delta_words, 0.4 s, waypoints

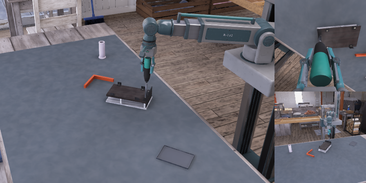R 69 877 1594, -3 100 -2, -94 -2 33, 34. Base. Camera 1097, 1 54 84, 100 -2 0

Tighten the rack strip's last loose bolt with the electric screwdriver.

R left 2 down 5 tipaway 0 close 34 B500500500
